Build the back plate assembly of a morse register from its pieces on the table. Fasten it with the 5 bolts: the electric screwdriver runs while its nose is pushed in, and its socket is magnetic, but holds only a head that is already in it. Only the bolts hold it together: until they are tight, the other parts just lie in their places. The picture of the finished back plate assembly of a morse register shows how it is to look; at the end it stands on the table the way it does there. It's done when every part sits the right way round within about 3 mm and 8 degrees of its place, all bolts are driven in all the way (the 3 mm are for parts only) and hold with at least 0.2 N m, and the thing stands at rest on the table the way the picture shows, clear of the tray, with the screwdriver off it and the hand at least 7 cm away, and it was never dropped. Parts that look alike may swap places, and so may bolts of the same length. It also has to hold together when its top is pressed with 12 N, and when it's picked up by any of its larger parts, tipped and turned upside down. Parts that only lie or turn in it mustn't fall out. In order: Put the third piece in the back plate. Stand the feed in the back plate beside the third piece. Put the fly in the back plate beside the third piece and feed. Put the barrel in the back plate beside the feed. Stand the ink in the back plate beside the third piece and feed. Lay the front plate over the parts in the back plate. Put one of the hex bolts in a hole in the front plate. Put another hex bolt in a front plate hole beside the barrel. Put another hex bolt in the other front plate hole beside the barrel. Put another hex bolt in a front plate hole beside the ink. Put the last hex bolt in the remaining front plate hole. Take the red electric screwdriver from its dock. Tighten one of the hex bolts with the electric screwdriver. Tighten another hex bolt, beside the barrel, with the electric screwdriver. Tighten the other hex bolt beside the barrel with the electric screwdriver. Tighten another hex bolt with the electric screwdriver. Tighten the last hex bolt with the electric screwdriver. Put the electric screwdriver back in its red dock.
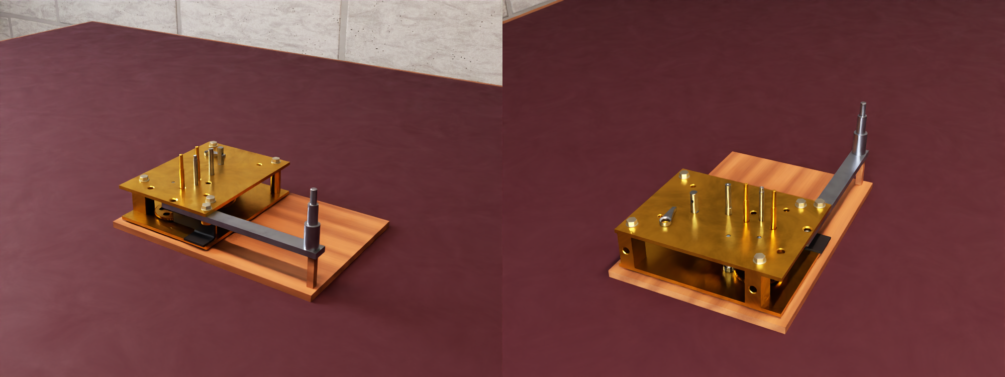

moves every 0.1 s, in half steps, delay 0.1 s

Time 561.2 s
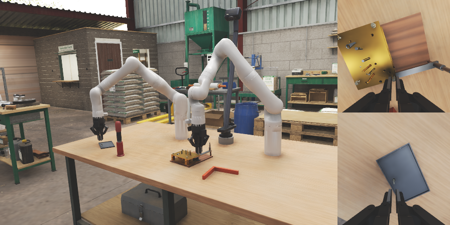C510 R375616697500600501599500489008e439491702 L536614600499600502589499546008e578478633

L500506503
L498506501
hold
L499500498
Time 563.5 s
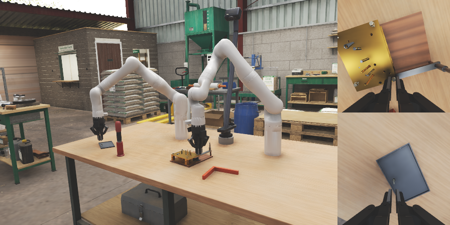C510 R375616697500600500599500489008e439491702 L535615600500600503589499546025e577478632

R503524500500498500500
R503534498 L500500500
R502532499 L500494500
R501526502 L500484500
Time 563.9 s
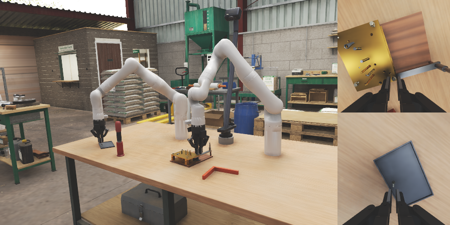C510 R375622697500600501599500490008e437494701 L535615600500600503589499546014e577478632

R500516503 L501474502
R501512502 L503466500
R504508502 L503466500
R508504504 L499472498
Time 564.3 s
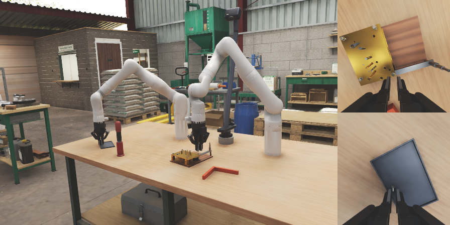C510 R375625697500600500599500490008e436495701 L536608600499600503589499546014e582475633

R511500504 L500484500
R514500504
R514500504
R511498504
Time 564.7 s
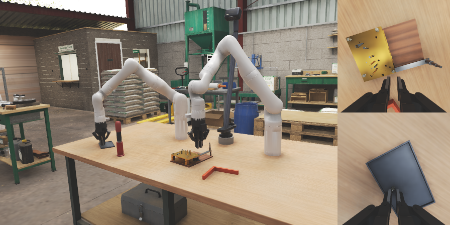C510 R378625698500600501599500490008e437493702 L536606600500600503589499546014e583474633

R508498504
R508500504 L499500498
R505500503
R501498502500500500506
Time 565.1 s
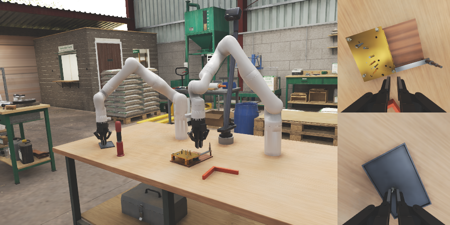C510 R380625699500600500599500490008e438492702 L536606600500600503589499546014e583474633

hold
R499500498
R498500497
R498500497
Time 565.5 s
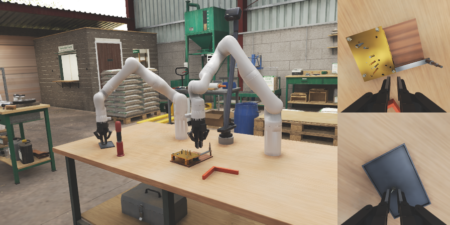C510 R379625698500600500599500490014e438492702 L536606600500600503589499546014e583474633

R499502498
R499506498
R500506500
R500506500
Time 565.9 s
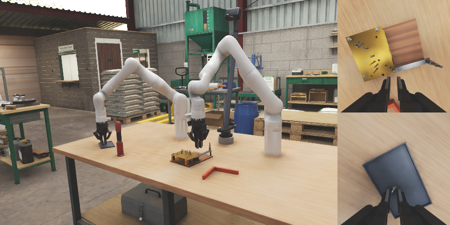C510 R379626698500600501599500490014e438493702 L536606600500600503589499546014e583474633

hold
hold
R500500500500500500486
hold
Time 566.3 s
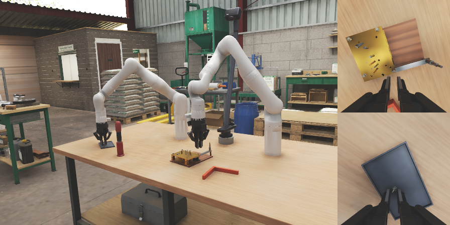C510 R379626698500600500599500490014e437493702 L536606600500600503589499546014e583474633

hold
hold
hold
hold
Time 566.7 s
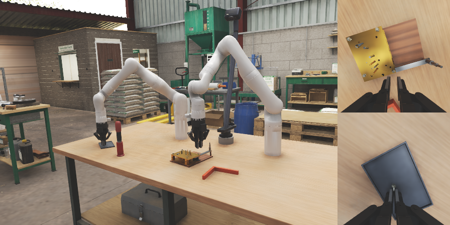C510 R379626698500600501599500490003e437493702 L536606600500600503589499546014e583474633

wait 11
R500496500 L500496500
R498484501 L498484501
R497464500500498500500 L488470504506496501504
R502438496499490498500 L455462510524484501500
R513420490499480496500 L423462512540472502500
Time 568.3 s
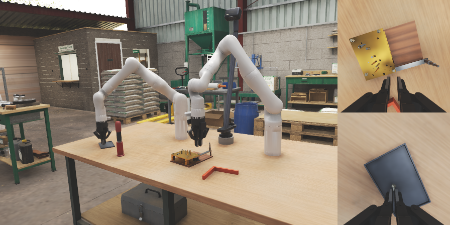C510 R379623698500600500600500490003e439492702 L535603600499600504588499547018e584473633

R524410481498460491500 L407464515550468502500
R533410474496442488500 L408468519555466502500
R536412472494434487500 L407470517557466504500
R536414472493432485500 L404468517555466505504
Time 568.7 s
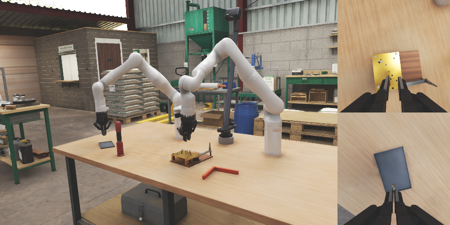C510 R384602694506600499597495523003e447482706 L515594604493592538574480564018e573482614

R541418471490432485500 L402468518555464505500
R542420469489432486500e514482524 L406470516555466505500e462558423
R545426467489432486500 L421476513547472504497
R547434463487432487500 L441480509535478503500
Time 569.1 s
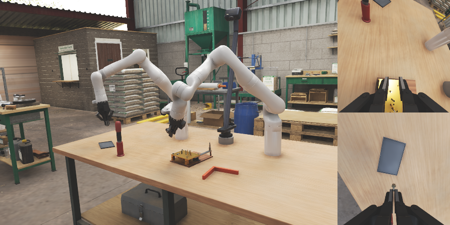C510 R393585688515599498574490567003e451478710 L496588607478573565560457568022e565493599

R555450460484432487500 L465486504520486502500
R561466455482434486500
R570484450482434486500
R575494446480434488500 L500502500501500502500
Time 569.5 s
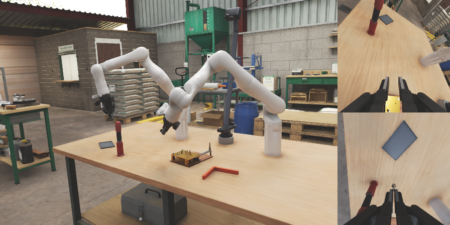C510 R404576679525597497532495594003e454475711 L490586608472565571555450567020e564495596

R575498443477434487500
R574500442477436487500 L500500500
R574500442476438489500e495504504
R577500442473438488500
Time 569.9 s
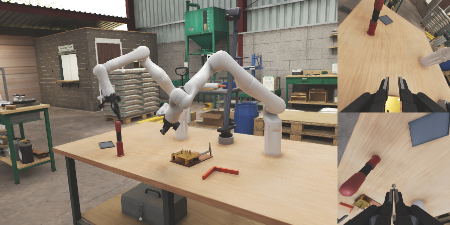C510 R418575669534594497491507599003e455475711 L490586608472564571555450567020e564495596

R577498442470438488500
R578498441470438488500
R580498440470440488500
R581498438469440489500
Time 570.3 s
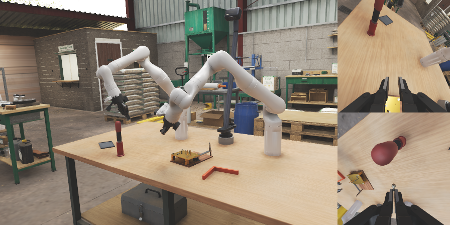C510 R437575655544590496445531578003e453476710 L490586608472564571555450567020e564495595

R578502441466442489500
R575504443464442490500
R572504449463444488500
R573504447461444490500e469526494
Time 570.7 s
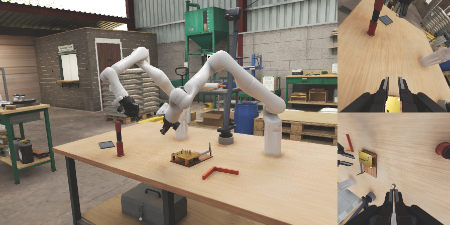C510 R453575643553585495422550538003e450479708 L490586608472564571555450567020e564495595

R569512446460444488500
R566522445459446489500
R565534446459448489500
R562542449456448489500
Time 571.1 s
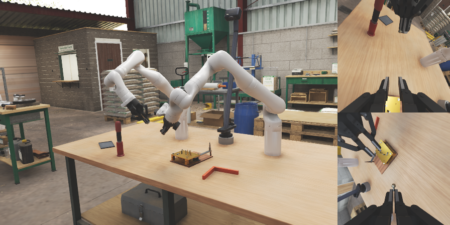C510 R466578633560580495420560495003e444485705 L490586608472564571555450567020e564495596

R558552451454448490500
R554556455456452489500
R546548461464460493500
R532536472472472494500
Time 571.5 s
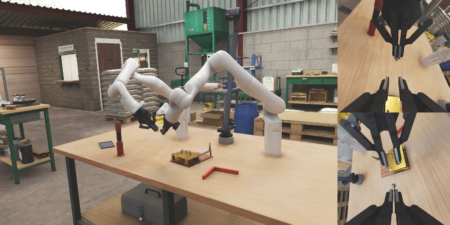C510 R480589622569572495438555444003e432502696 L490586608472564571555450567020e564495596

R517518486485486497500
R505508496
hold
hold
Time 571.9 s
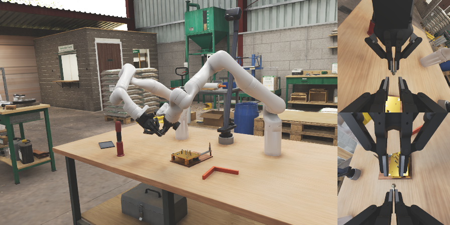C510 R483593619571570495445550433003e431506695 L490586608472564571555450567020e564495595

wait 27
L498502501500500500503
L493508508
L490514516500500500497
L489520524
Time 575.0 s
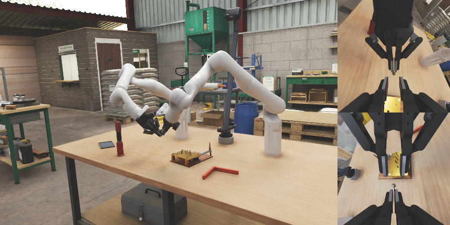C510 R483593619571570495445550433003e431505695 L489587609472564571555450567023e563496596

L490520523
L494518518
L497510510
hold
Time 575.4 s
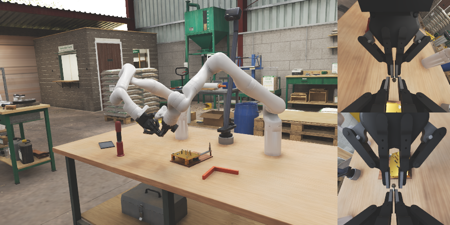C510 R483593619571570495445550433003e431505695 L487590613472564571555450567017e562497598

L500502503
L500500500502500499483
L500500500
hold
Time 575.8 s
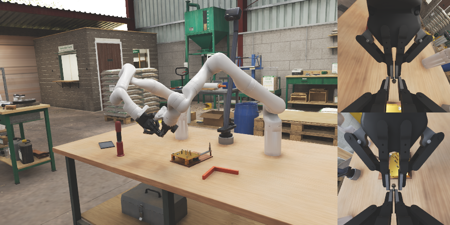C510 R483593619571570495445550433003e431505695 L487591614472564572555449566017e561498597

hold
hold
hold
hold
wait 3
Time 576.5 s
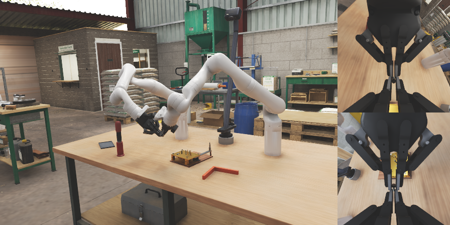C510 R483593619571570495445550434003e431505695 L487591614473564572555449566008e561497597

hold
hold
hold
R500500500500500500514
R500500500500500500505
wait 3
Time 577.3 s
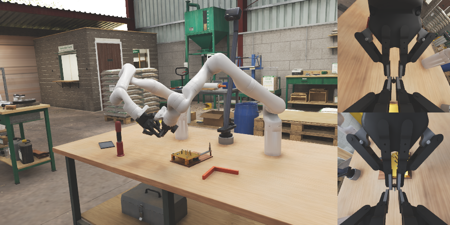C510 R483593619571570495445550434010e431505695 L487591613472564572555449566008e561498597

R488488501
R471472502
R468470502
R484484502500498500500
